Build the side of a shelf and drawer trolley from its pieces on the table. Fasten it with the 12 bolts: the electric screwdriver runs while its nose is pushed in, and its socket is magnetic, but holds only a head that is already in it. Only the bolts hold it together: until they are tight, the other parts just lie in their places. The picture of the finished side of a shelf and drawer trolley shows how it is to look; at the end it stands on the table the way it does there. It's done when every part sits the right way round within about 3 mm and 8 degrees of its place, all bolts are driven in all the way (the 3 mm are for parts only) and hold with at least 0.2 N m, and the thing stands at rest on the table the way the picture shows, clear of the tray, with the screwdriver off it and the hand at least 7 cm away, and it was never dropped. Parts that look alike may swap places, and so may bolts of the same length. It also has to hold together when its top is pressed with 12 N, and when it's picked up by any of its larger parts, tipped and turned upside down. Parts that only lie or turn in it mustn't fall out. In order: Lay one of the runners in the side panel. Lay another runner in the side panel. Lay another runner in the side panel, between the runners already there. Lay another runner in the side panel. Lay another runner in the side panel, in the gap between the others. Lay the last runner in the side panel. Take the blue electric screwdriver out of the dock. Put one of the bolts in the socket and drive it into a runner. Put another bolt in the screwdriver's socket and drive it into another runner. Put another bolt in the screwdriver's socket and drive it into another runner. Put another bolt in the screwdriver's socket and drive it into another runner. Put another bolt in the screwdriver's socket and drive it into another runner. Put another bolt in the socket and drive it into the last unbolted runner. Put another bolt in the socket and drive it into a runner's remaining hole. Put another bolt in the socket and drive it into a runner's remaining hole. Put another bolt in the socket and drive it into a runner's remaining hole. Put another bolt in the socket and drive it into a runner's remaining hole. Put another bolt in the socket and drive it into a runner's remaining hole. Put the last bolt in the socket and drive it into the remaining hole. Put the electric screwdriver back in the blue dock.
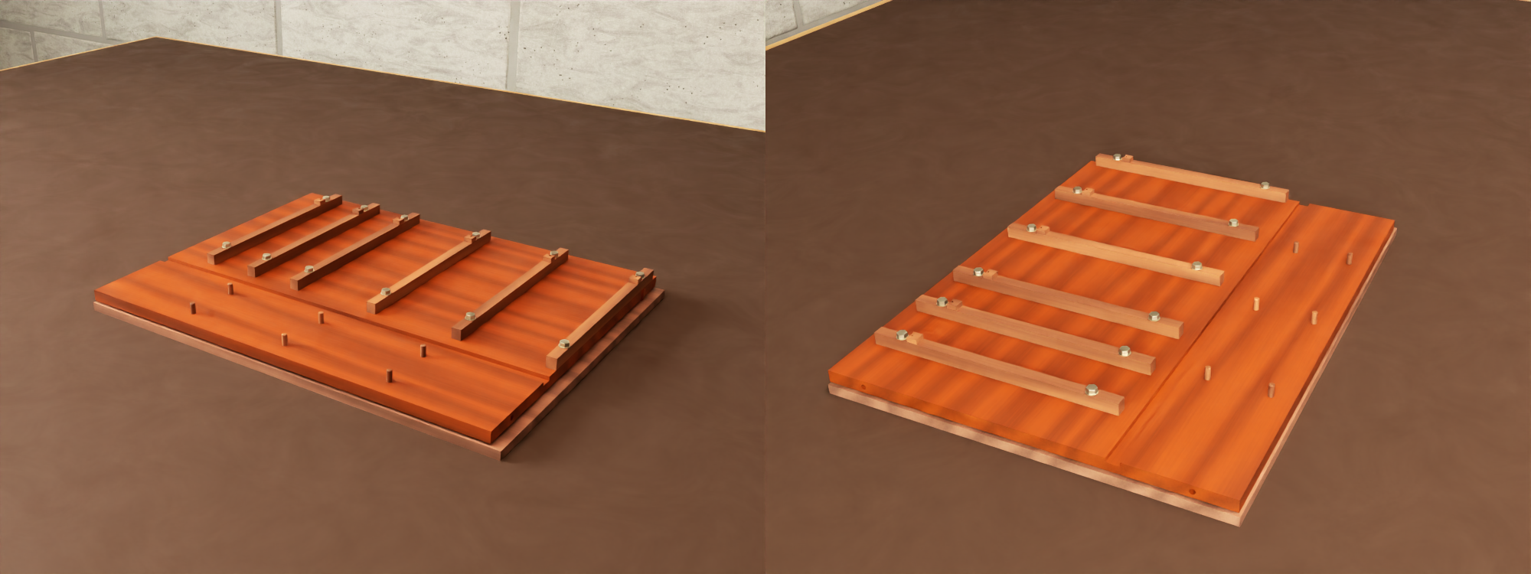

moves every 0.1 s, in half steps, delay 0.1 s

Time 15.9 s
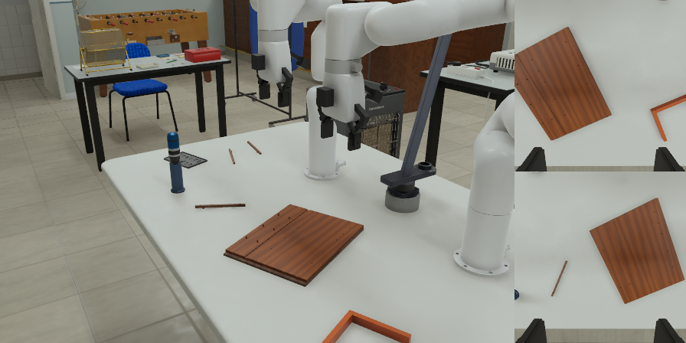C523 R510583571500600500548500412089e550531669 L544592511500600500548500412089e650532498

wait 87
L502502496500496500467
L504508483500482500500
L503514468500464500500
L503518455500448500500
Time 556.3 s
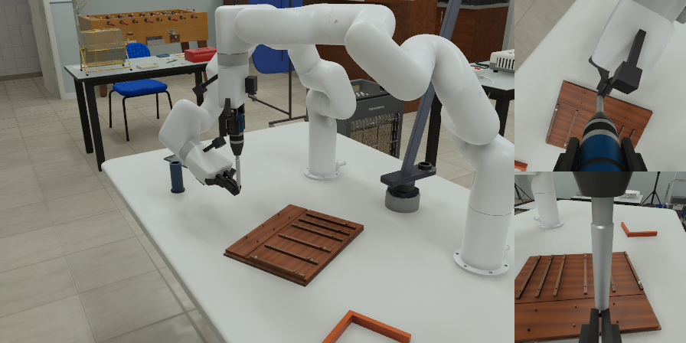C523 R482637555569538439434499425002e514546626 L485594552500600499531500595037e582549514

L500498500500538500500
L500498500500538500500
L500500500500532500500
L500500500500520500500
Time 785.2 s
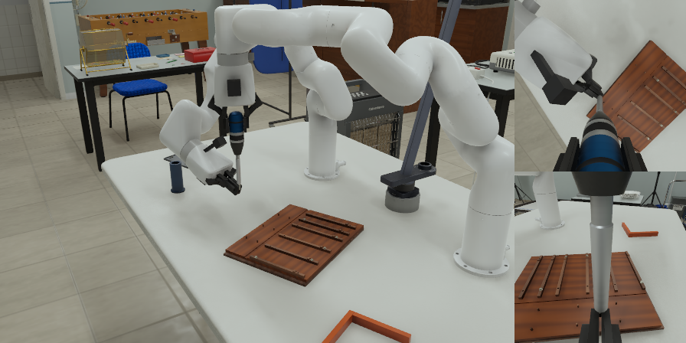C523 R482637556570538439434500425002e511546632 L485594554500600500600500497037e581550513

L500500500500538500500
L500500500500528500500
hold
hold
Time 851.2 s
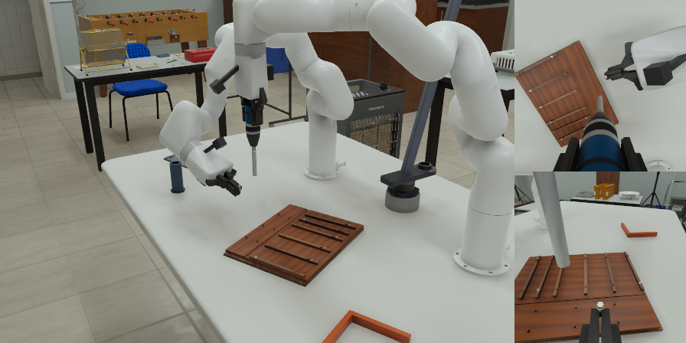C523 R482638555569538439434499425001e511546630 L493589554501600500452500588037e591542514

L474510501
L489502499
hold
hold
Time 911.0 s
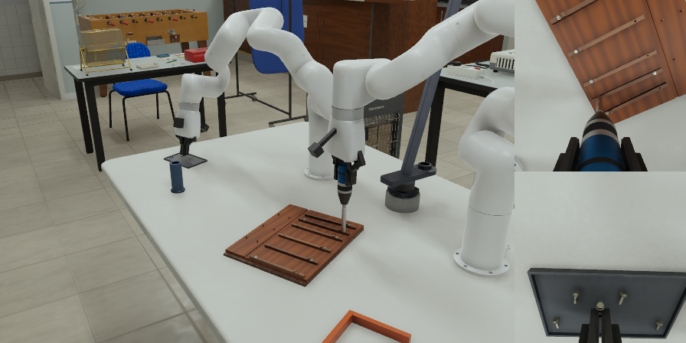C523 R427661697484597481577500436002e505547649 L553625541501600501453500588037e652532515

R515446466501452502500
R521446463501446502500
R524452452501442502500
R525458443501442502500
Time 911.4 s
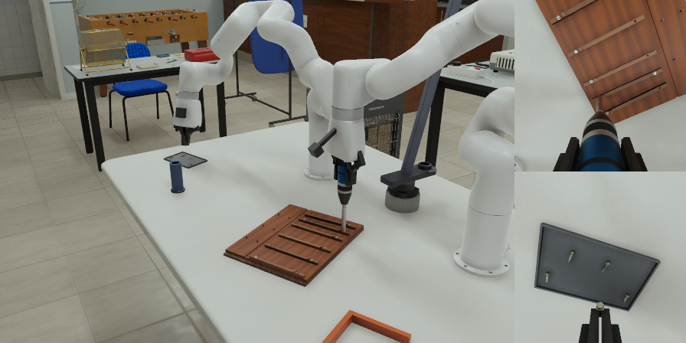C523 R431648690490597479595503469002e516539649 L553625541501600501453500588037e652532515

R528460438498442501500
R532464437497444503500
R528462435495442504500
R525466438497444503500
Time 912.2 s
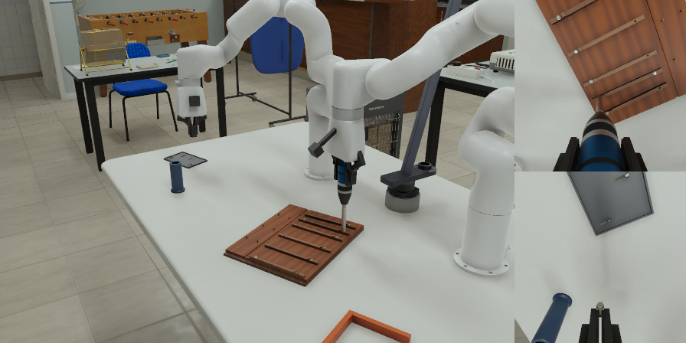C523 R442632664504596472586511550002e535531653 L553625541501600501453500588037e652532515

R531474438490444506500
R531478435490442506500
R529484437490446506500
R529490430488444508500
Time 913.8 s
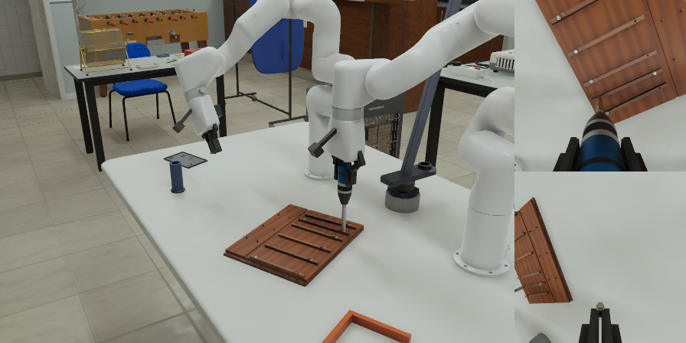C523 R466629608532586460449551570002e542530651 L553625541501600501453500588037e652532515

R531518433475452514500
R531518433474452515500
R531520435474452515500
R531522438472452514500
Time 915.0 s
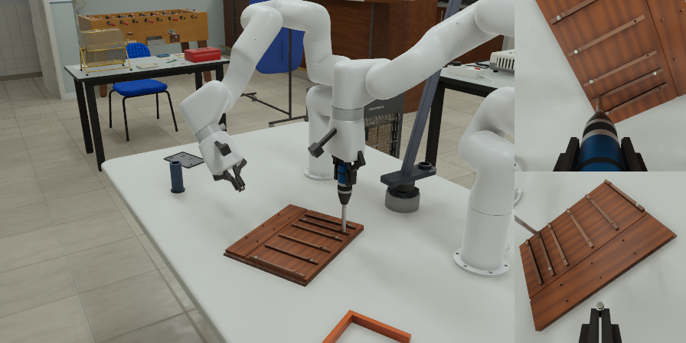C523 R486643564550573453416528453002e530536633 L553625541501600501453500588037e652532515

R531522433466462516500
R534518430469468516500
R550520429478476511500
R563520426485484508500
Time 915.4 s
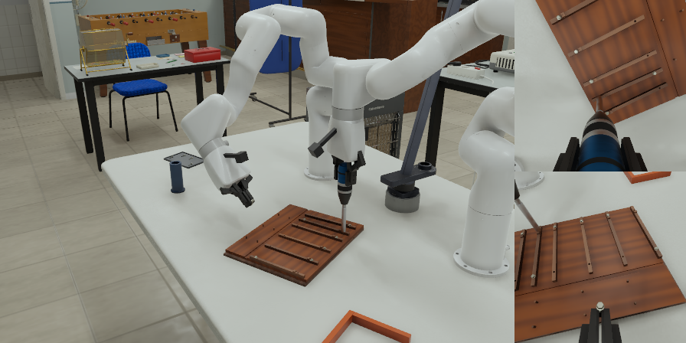C523 R492647551555568451429507430002e527539627 L553625541501600501453500588037e652532515

R573522425
R566526436497500503500
R553536454
R533542471
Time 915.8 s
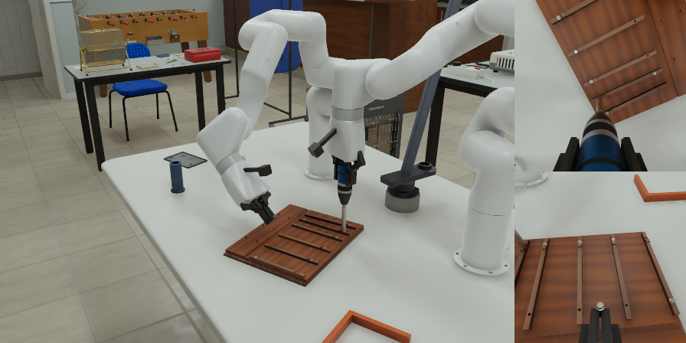C523 R506651536556566451435500424002e528541621 L553625541501600501453500588037e652532515

R521540481
R511530485
R505516493
hold
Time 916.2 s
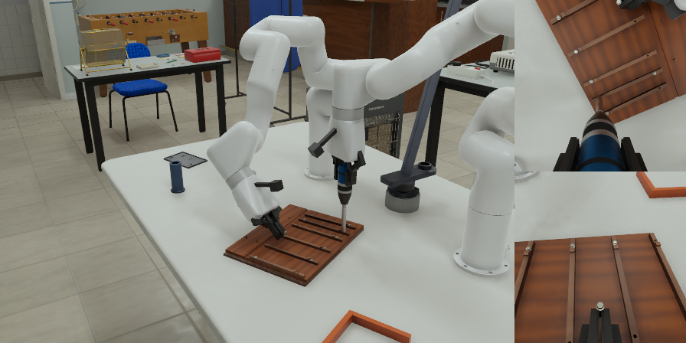C523 R511659531556567450434499425002e527544616 L553625541501600501453500588037e652532515

hold
hold
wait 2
R500502500
R500506500
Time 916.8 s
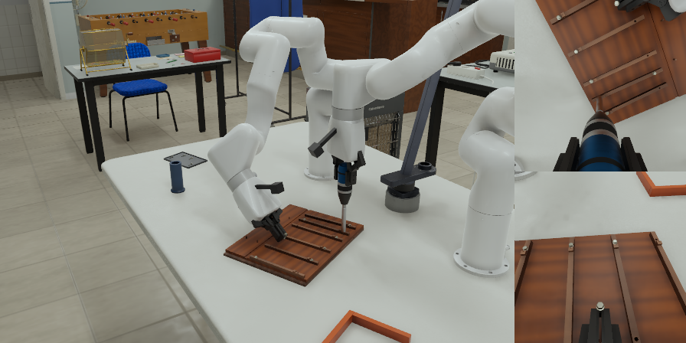C523 R511660530556567450434499425002e527544616 L553625541501600501453500588037e652532515

R500510500
R500510500
R500510500
R500508500
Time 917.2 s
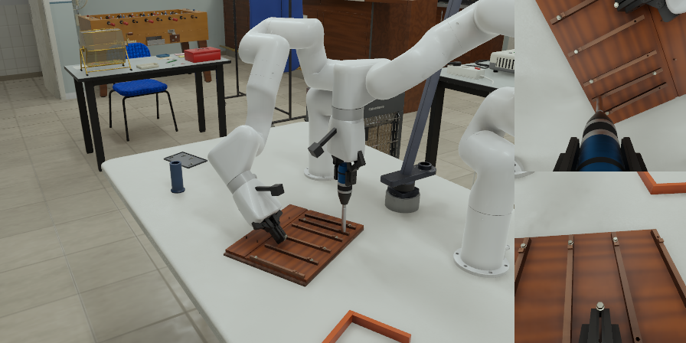C523 R511662530556567450434499425002e526545615 L553625541501600501453500588037e652532515

R500512500
hold
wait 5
R500510500e489504502
hold
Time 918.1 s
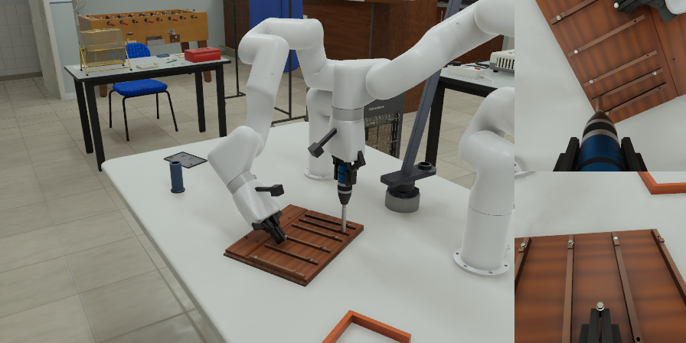C523 R511662530556566450434499425002e526545615 L553625541501600501453500588037e652532515

L499500498
R500508500 L497496500
L494488500
L496478501
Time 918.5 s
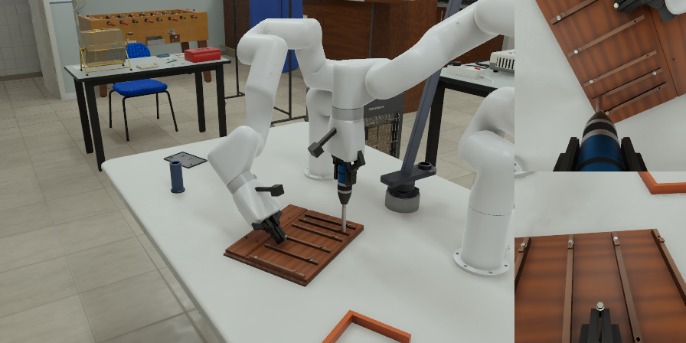C523 R511662530556566450434499425002e525545616 L553625541501600501452500588037e651532515

R500506500 L496460501
L500448500
R500508500 L500458500
hold
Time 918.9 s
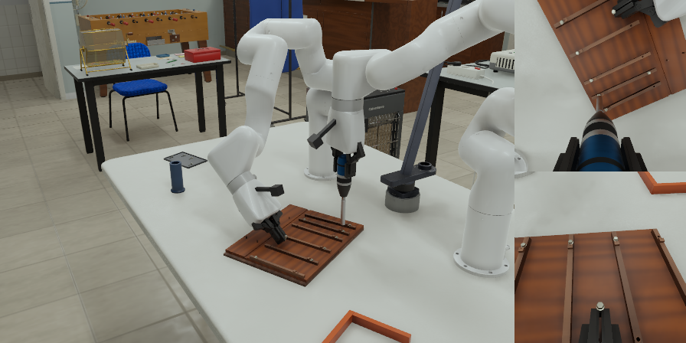C523 R511662530556566450434499425002e525545616 L553618541500600501452500588037e654533515

hold
hold
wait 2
L500496500
hold
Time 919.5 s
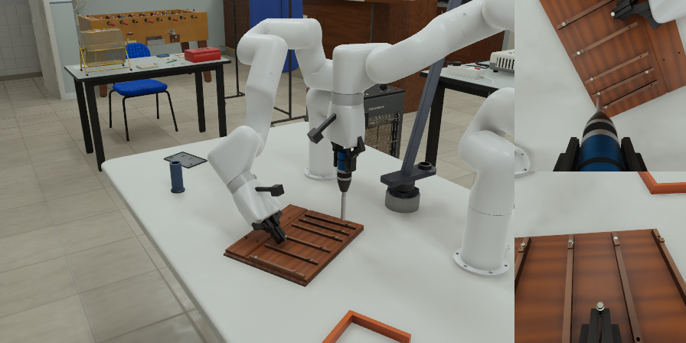C523 R511662530556566450434499425002e525545616 L553616541501600501452500588037e654533515

hold
hold
R498490501 L490484501
R497468503 L477464504
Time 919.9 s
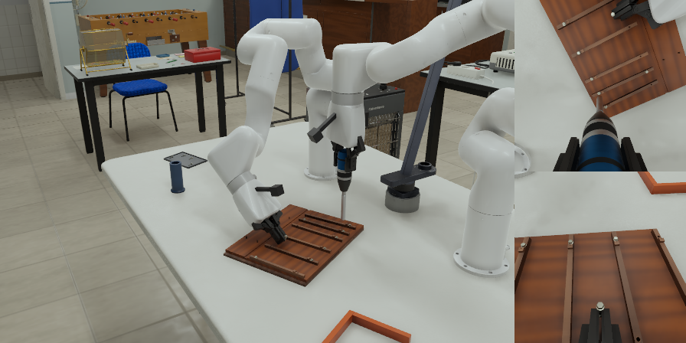C523 R511662530556566450434499425002e525545616 L553616541501600501453500588037e654533515

R485440508497500497500 L464438508
R472430519495498494500 L458424507
R452440540491500487500 L450414507
R440454553487500482500 L444416506
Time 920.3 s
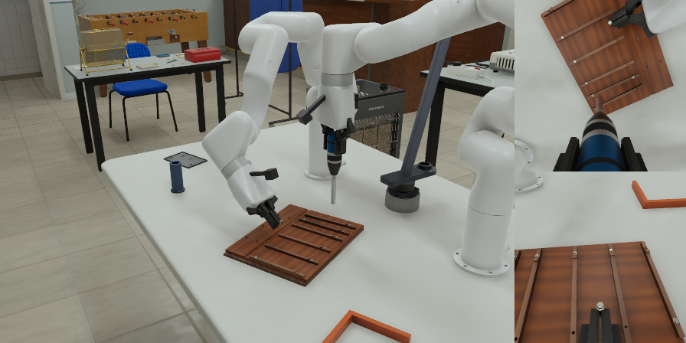C523 R507650533558564449434499425002e527541621 L545603543501600501453500588037e649531515

R430466559484500479500 L436430512500500500500
R430466557483498480500 L420442515
R428470558483498480500 L408458523
R431474555484498479500 L402474525
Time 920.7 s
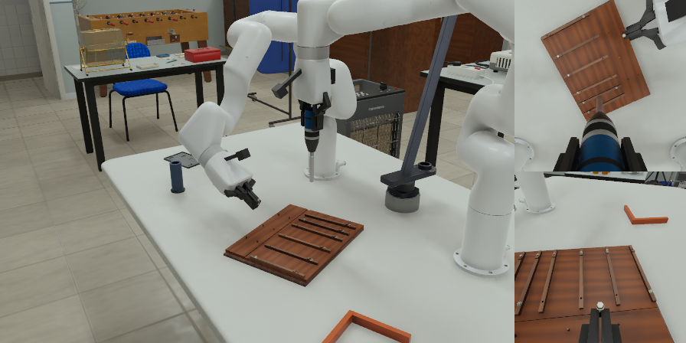C523 R493642545565550442434499425002e521542626 L530589545501600501452500588037e634529514

R442482549488498484500 L398486526
R458486534491500489500 L396492525
R479492516495500494500 L398494523500500503500
R491498508 L399492522
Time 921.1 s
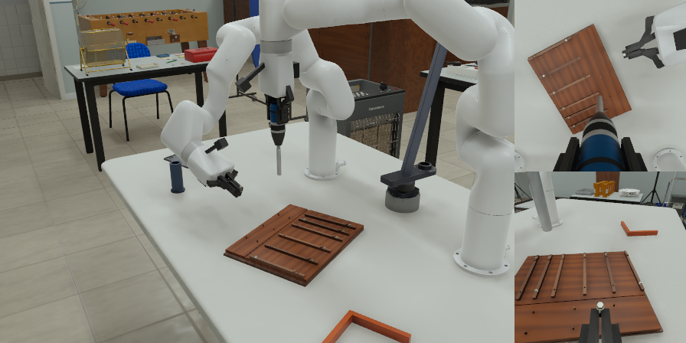C523 R483638554569538439434499425002e513546629 L508587550501600500452500588037e610533512

L410502518
L424516514
L447524509
L463518509
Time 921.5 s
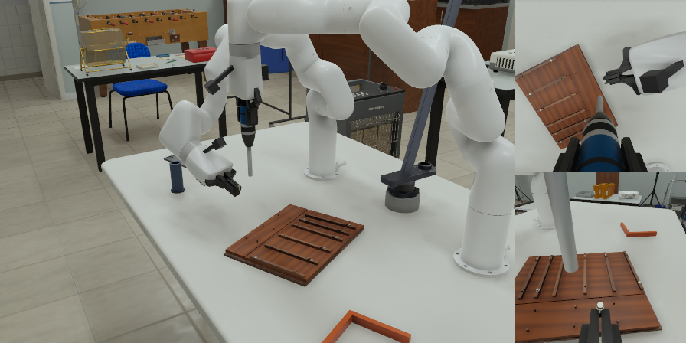C523 R482638555569538439434500425002e512546629 L491589554501600500452500588037e589543514

L477510504
hold
L498498501
hold
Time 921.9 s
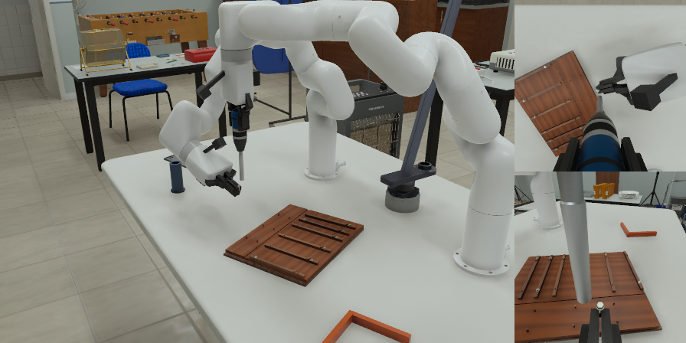C523 R482638555569538439434500425002e512546629 L487592555500600500452500588037e584547515

hold
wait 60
L499498498
L495504491
L492510485500500503500
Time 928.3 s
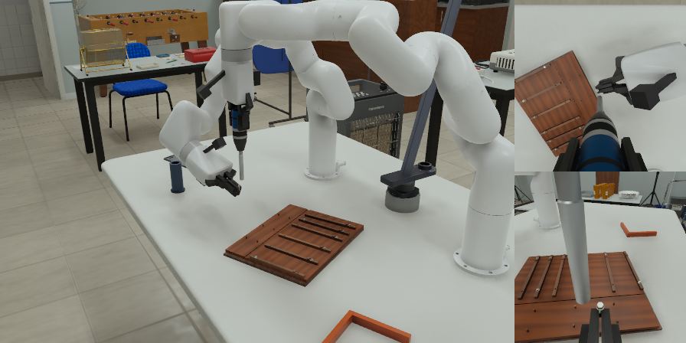C523 R482638555569538439434500425002e512546629 L487592555500600500453499588037e584547515

L494510484
L496502493
hold
L499500498
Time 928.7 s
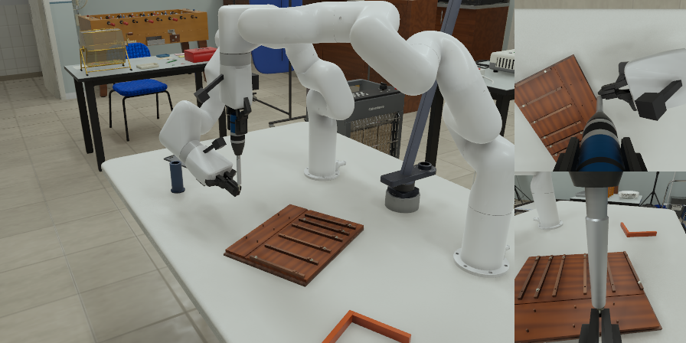C523 R482638555569538439434500425002e512546629 L485594552499600500453499588037e585547514

hold
hold
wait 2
L500496500
hold
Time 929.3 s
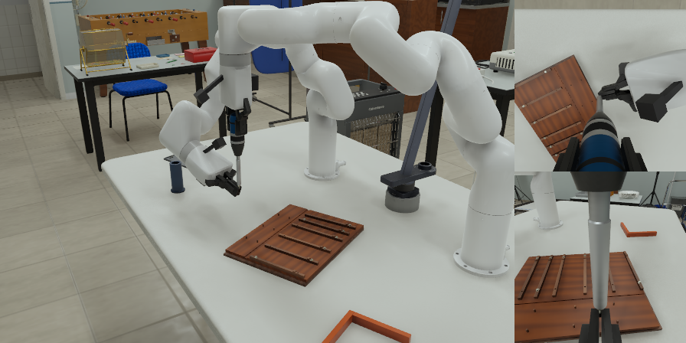C523 R482638555569538439434500425002e512546629 L485594552499600500452499588037e585547514

hold
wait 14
L499498498500500497500
hold
hold
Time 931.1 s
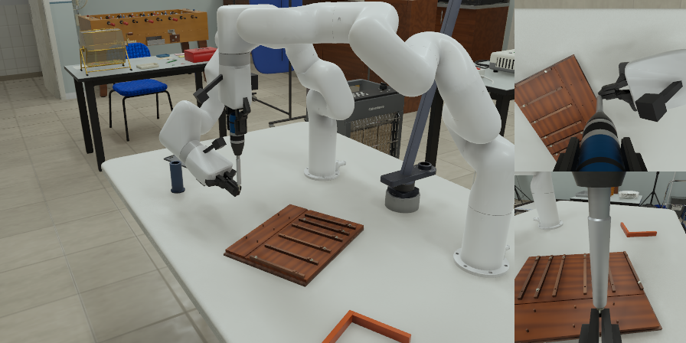C523 R482638555569538439434500425002e512546629 L485593552500600500453499588037e584547514

R500498500
hold
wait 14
L498498501
hold
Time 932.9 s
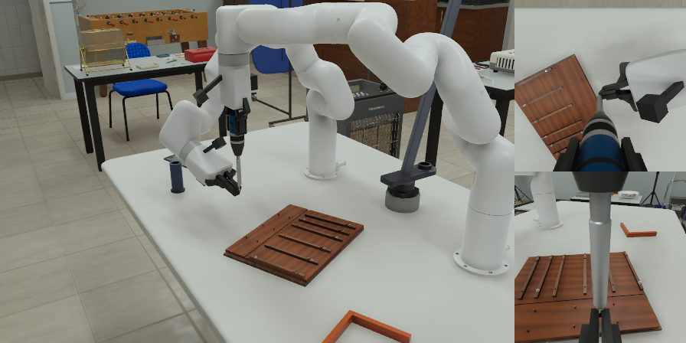C523 R482638555569538439434500425002e512546629 L485594552500600500453500588037e583548514

hold
hold
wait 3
Le504498507
hold
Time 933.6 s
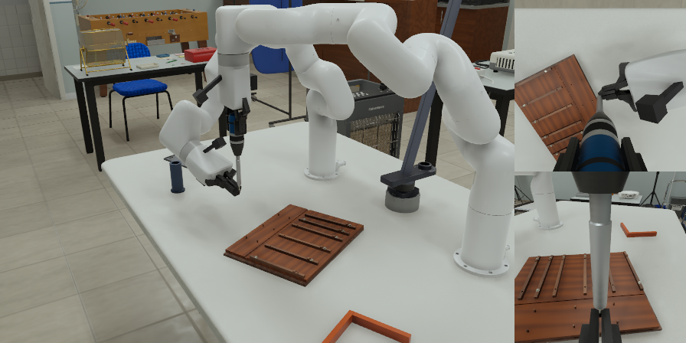C523 R482638555569538439434500425002e512546629 L485594552500600500453500588037e583548514

hold
hold
hold
hold
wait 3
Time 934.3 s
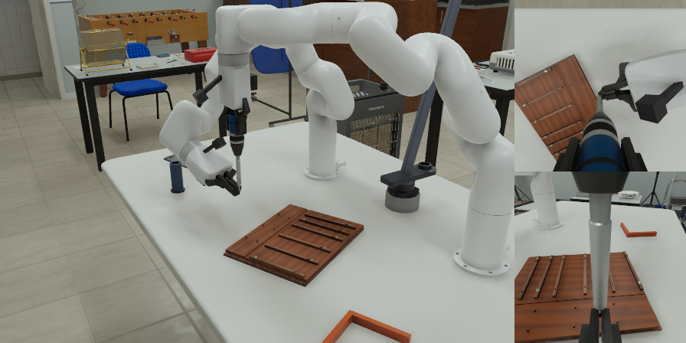C523 R482638555569538439434500425002e512546629 L485594552500600500453500588037e584548515

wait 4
L500500500
L500502500
L500502500
L500500500500502500500
L500500500500516500500
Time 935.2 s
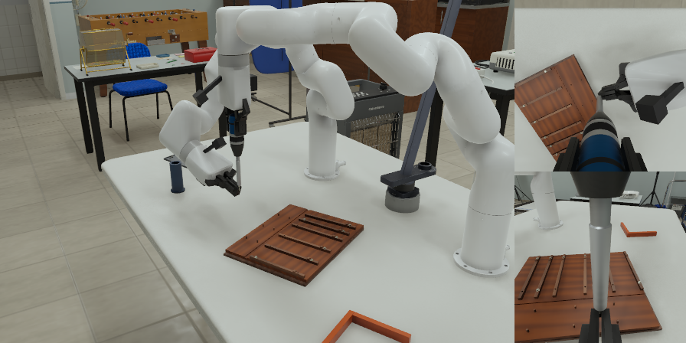C523 R482638555569538439434500425002e512546629 L485594552500600500453500588037e584548515

L500500500500530500500
L500500500500536500500
L500500500500538500500
L500500500500538500500
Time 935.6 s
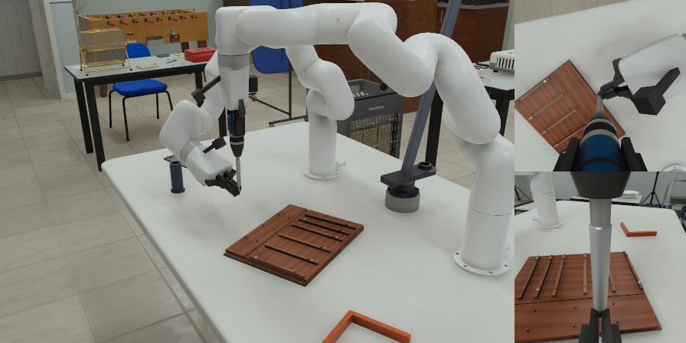C523 R482638555569538439434500425002e512546629 L485594552500600501473499596037e583548515

L500500500500538500500
L500496500500538500500
L500496500500538500500
L500498500500538500500
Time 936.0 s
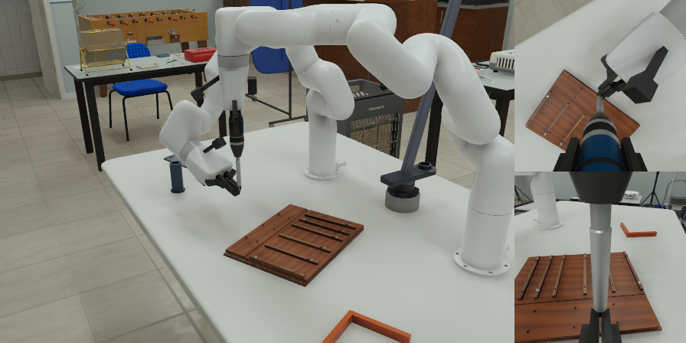C523 R482638555569538439434499425002e512546629 L485595552500600500501500600037e583548514

L500498500500538500500
L498498501500538500500
L498498501500538500500
L500498500500538500500
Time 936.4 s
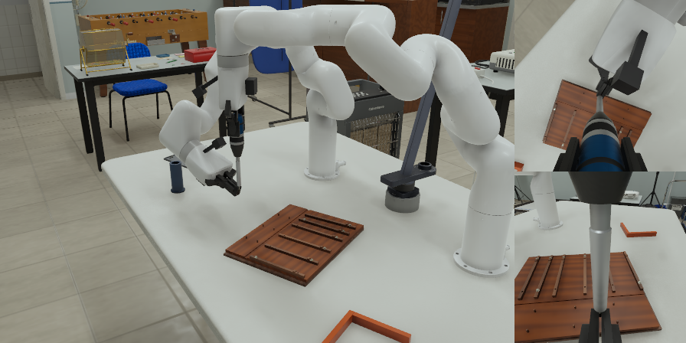C523 R482638555569538439434500425002e512546629 L485595552501600500529500596037e582549514

L500498500501538502500
L500498500500538500500
L498496501500536500500
L498498501500522500500
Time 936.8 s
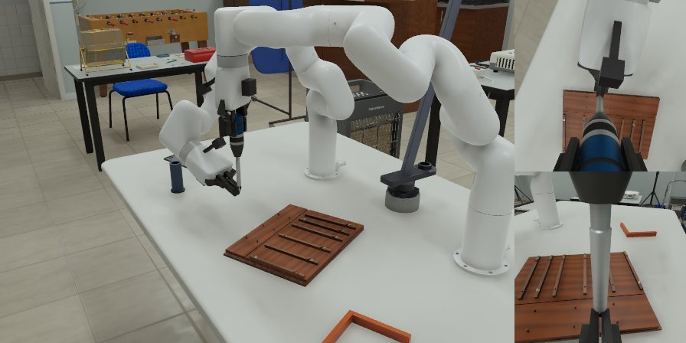C523 R482638555569538439434500425002e512546629 L485595552501600500555499584037e582549513

hold
hold
hold
L500496500501500502500e508492509
hold
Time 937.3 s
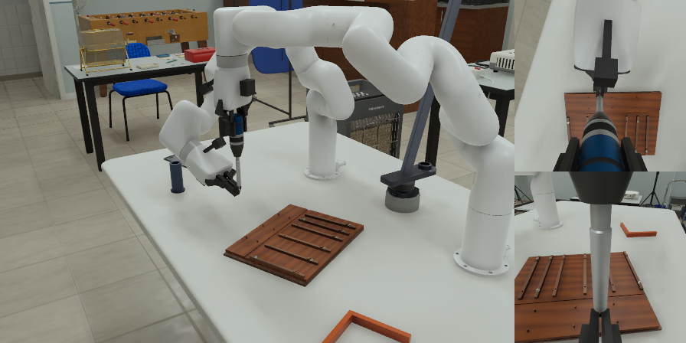C523 R482638555569538439434500425002e512546629 L485595552501600500560499580037e581550513

hold
hold
L500498500
hold
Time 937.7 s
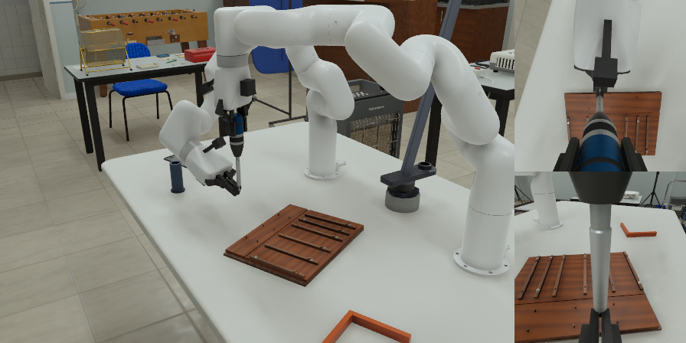C523 R482638555569538439434499425002e512546629 L485595552501600500560499580037e582549515

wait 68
L500496500
hold
hold
L498496501
hold
hold
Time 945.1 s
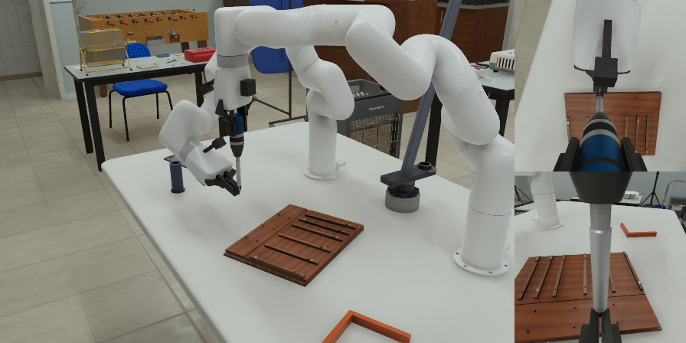C523 R482637555569538439434499425002e512546629 L485595552501600500560499580037e582549514

hold
hold
hold
hold
hold
hold
L500498500
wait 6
Le504498507
hold
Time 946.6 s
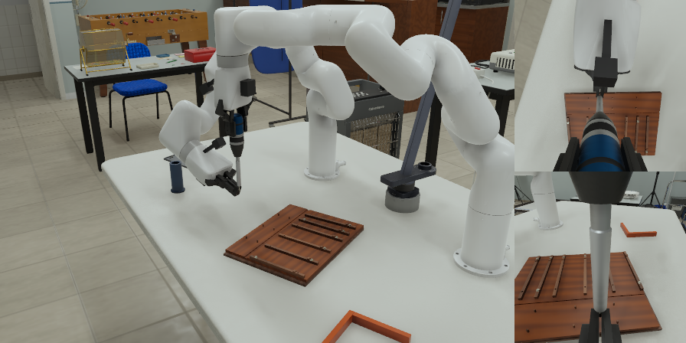C523 R482638555569538439434500425002e512546629 L485595552501600501560499580037e582549514

R499502498500500500514
R499502498500500500504
hold
hold
